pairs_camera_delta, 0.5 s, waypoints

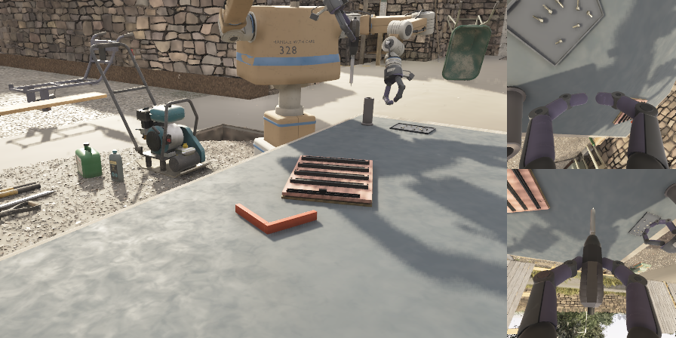R 320 -423 1470, 52 85 8, 37 -30 88, 22, tips 0 -19 145, 0 20 145. L 526 -247 1723, -7 96 -25, 29 -22 -93, 10, tips 0 14 130, 0 -13 131. Base. Camera 1196, 0 -95 -33

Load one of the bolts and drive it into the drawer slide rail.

R: position x=+0 y=-1 z=+0 rotation rx=+0.0 ry=+0.0 rz=-0.1 grip=-15 thumb thumb_x=+0 thumb_y=+31 thumb_z=-16 index index_x=+0 index_y=-45 index_z=-29 | L: position x=+41 y=+10 z=+39 rotation rx=+8.4 ry=+50.4 rz=-11.1 grip=+1 thumb thumb_x=+0 thumb_y=+0 thumb_z=+1 index index_x=+0 index_y=+0 index_z=-1 | base forward=+0 left=+0 turn_left=+0.0
